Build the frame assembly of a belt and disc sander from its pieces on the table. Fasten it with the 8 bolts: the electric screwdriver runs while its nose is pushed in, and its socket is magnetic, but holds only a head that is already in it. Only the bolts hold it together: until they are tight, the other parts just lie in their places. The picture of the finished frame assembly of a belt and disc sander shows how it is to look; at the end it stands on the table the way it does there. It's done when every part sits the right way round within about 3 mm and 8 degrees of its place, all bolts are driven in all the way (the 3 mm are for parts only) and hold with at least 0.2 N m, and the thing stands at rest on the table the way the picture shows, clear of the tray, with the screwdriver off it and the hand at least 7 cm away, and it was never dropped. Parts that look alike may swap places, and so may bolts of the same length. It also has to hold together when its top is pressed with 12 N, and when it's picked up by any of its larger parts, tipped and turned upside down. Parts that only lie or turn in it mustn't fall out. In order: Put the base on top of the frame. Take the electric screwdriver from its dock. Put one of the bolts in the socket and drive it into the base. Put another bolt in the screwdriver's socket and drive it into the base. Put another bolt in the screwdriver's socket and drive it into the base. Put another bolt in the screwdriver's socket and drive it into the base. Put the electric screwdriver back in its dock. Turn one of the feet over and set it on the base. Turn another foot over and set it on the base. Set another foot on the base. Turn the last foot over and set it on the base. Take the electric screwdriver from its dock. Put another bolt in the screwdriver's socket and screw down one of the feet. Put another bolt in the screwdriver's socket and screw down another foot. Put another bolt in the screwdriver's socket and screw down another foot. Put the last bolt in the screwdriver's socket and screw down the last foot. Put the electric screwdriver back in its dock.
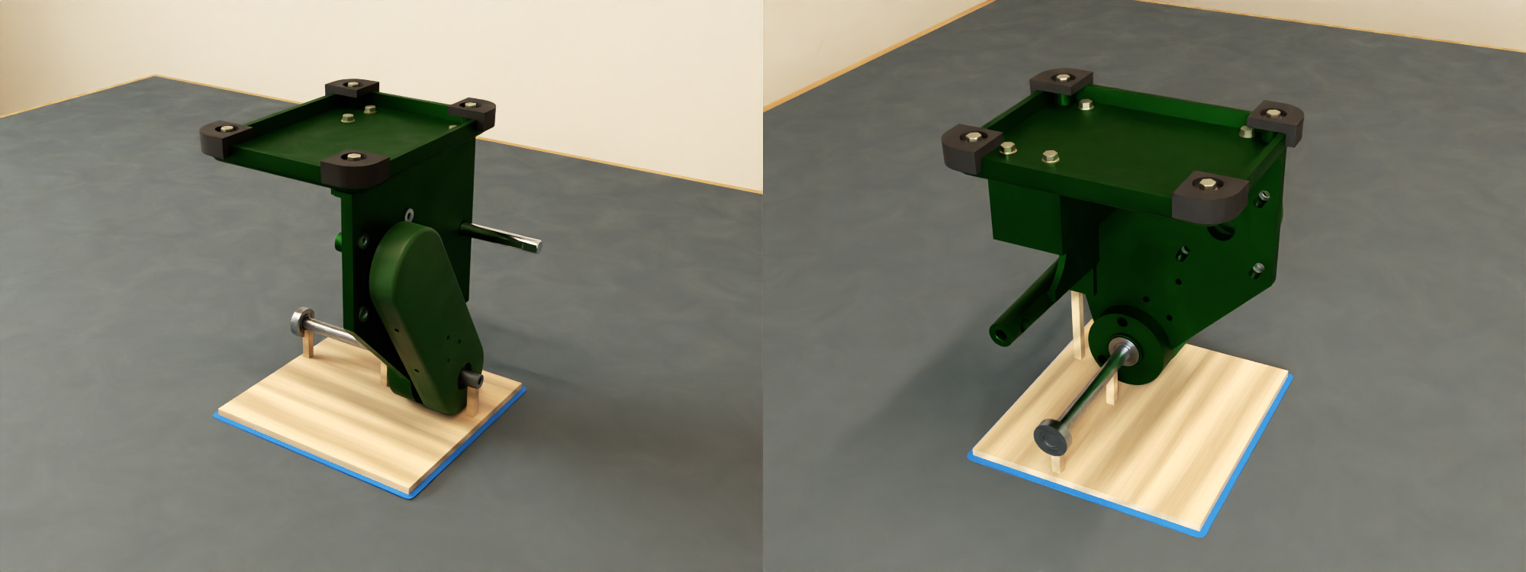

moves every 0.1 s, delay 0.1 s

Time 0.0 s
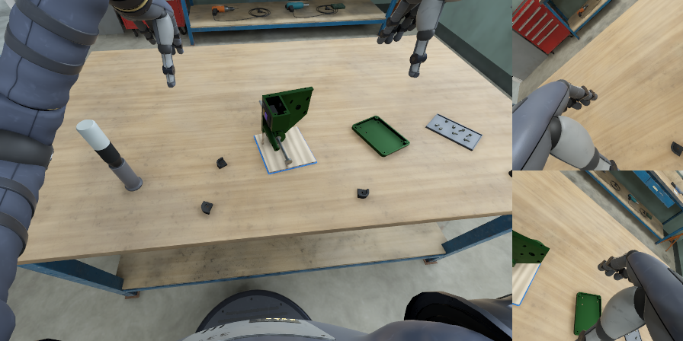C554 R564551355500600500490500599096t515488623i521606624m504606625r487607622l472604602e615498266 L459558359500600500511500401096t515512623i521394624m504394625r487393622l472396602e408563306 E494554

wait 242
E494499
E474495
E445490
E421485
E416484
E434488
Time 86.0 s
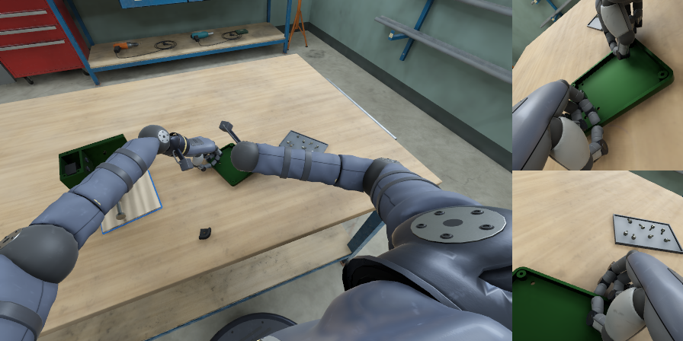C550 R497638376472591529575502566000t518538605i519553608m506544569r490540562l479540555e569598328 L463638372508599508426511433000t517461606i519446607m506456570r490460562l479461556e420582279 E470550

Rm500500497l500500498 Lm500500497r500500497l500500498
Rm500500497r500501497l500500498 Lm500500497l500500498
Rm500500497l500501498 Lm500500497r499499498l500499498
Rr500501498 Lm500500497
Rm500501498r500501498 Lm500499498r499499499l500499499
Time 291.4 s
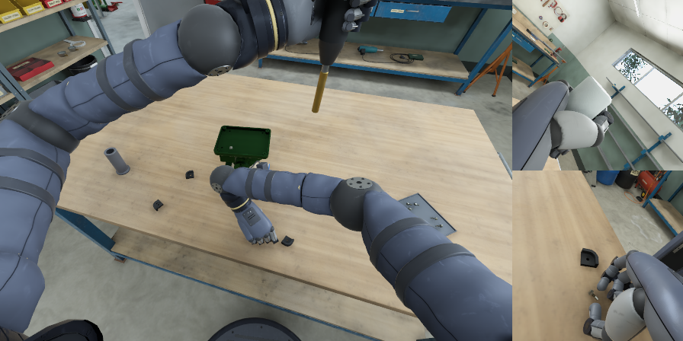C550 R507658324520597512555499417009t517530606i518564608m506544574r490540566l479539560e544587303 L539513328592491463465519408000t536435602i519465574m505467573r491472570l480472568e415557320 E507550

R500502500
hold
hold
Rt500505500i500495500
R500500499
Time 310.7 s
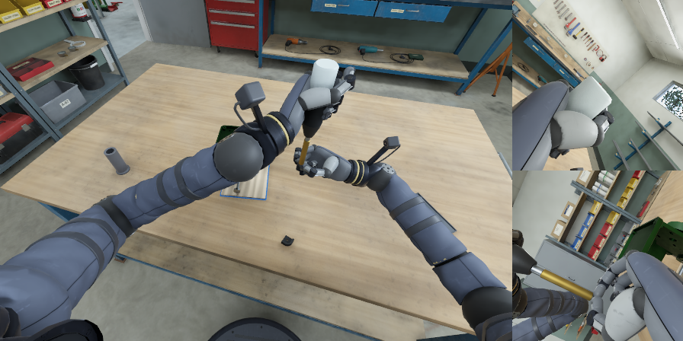C550 R522594334417478449448499586000t518538606i519551608m507545562r490543556l478542551e601610264 L540548335600493505506520402000t537435603i520465573m506467573r491472570l480472568e427602306 E507550

R501500498500516500500 L499499505500484500500
R501500499500515500500 L499499505500484500500e525509495
R501500499500515500500t502514492 L499499505500484500500
R500500499500516500500 L498499505500484500500
R499500498500516500500e504504478 L498499505500484501500
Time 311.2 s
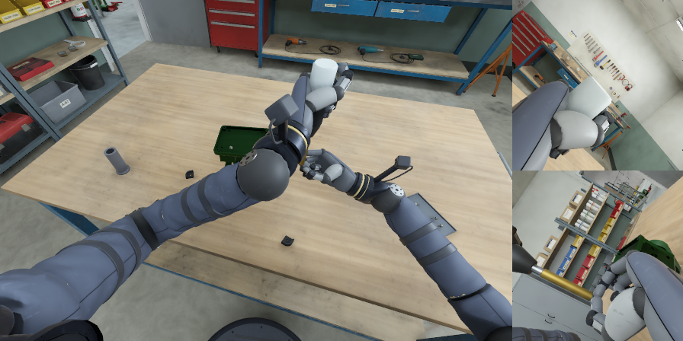C550 R523595335405479479479499598000t519538606i519551608m507545562r490543556l478541551e605614248 L539548340593491537538519409000t537435603i520465573m506467573r491472570l479472568e443609301 E507550

R500499497500515500500 L498498504500485501500
R501499498499509501500 L498499502499491500500t497490494
L499499501l499488480
R500500501500501500500 L500500501500499501500
hold
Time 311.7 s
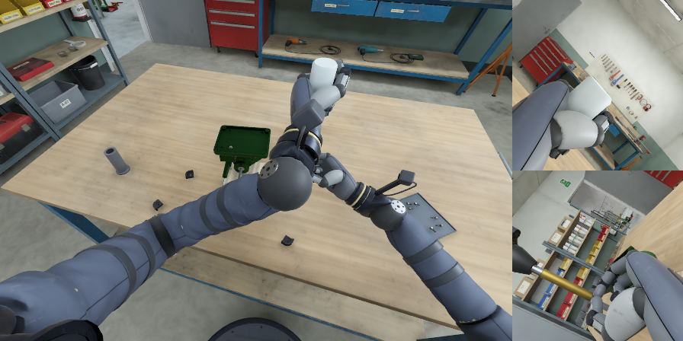C550 R523594335403478493493500600000t519538606i519551608m507545562r490543556l478542551e605615243 L538547342586491549550519416000t537435603i520465573m506467573r491472570l480472568e450611300 E507550

L500499499
R500499499 Lt496490493
hold
hold
hold
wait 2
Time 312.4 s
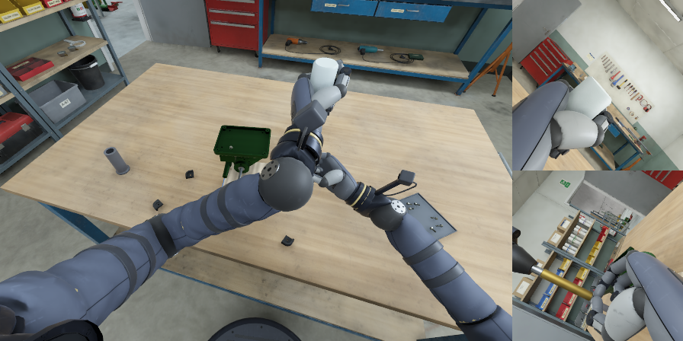C550 R523594335403478493493500600000t519538606i519551608m507545562r490543556l478542551e605615243 L538547342586491550550519416000t536435602i519465573m506467573r491472570l480472568e450611300 E507550

Lt497491494r498486481l498489480
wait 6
Ll499488480
hold
hold
hold
Lt498491495
hold
Rt501511494i502489492 Li502491478
Rt501504498i501496497
Rt500499500i500501500 Lt497491494
Rt500498500i500502500
Rt500496500i499504501 Lr499486481
Rt500495501i499505500 Lt497491494
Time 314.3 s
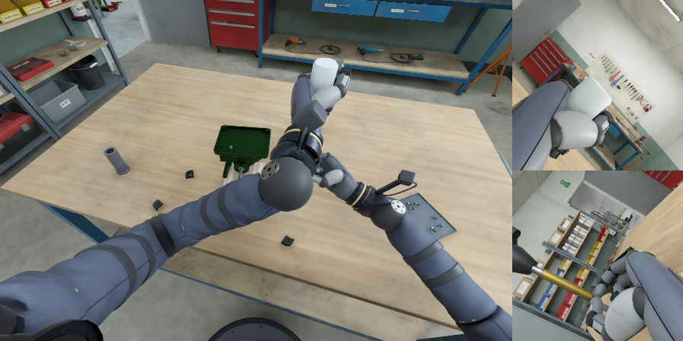C550 R523594335403478494493500600000t518536606i519553608m507545562r490543556l478542551e605615243 L538547342586492550550519416000t537435602i520465573m506467573r491472570l480472568e450611300 E507550

Rt500491501i499509500m500499505r500500503l500500503
Rt499493500m500499506r500499504l500499503 Ll498489480
Rt499499500m500500506r500498507l501498506
Rt499503499m499500506r500499504l500499504
Rm499500506r500501503l500500503
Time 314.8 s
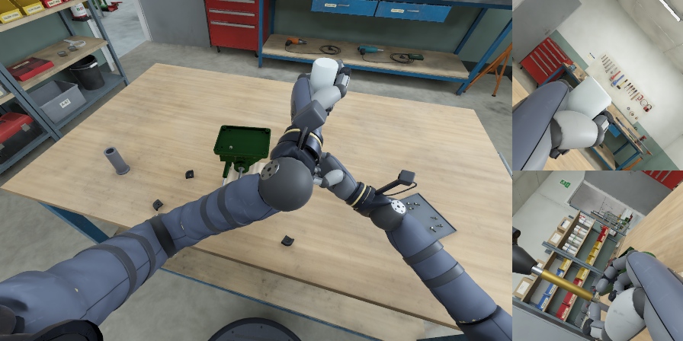C550 R523594335403478494493500600008t518530607i518561608m507544568r490541561l479540556e605615243 L538547342586492550550519416000t537435602i520465573m506467573r492472570l479472568e450611300 E507550

Ri499500499r500500502l500500502
R500501500
R503504500
R506507500r500500502l500500501 L499499500l499488480
R509512502500499499500r500500502 L497499502
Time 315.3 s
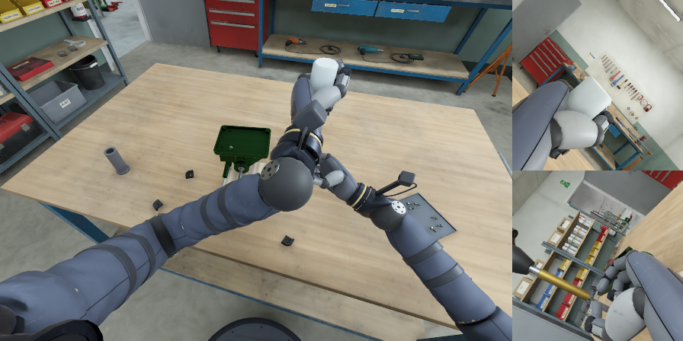C550 R524595335403478494493500600005t517532606i518562608m506543574r490541564l478540558e605615242 L538547342586492550550519416000t537435602i520465573m506467573r492472570l479472568e450611300 E507550

R511515506501499498500t500499500i500501500r500499501 L493499507e491496505
R507510516501498493500r500499501l501499501 L482498519r498486480
R501503527502498488500 L471497531e468492508
R495497534503497485500 L466498536
R491494536503496483500 L466499537e464489506
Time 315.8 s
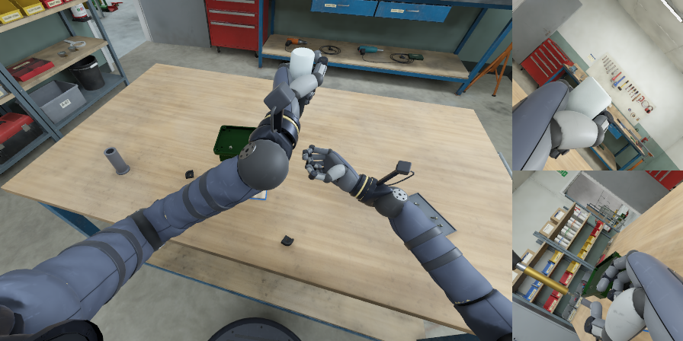C550 R526601346401494489489498599007t517532606i518563608m506544574r490540566l479539560e606611253 L527547354586492550550519416000t537435602i520465573m506467573r491472570l480472568e438608302 E507550

R490492536503497482500 L466499535
R489493536503497482500e501469546 L466500535
R487494536503497483500 L466502535
R485494537503497483500 L466504535l498489480e469488499
R484496536503497483500 L467507535
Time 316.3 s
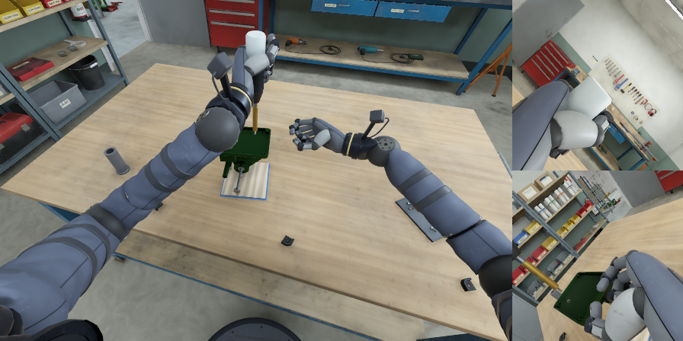C550 R519599366405527482481497598007t517532606i518563608m506544574r490540566l479539560e604596279 L509548374587492549550519416000t537435602i520465573m505467573r491472570l480472568e419603303 E507550

R485498535504497482500 L467508534r498486481
R485500534504497482500 L469512532e478492496
R484501534503497483500 L472514529
R484505534503497483500 L481516519
R485507532503497483500 L491517508
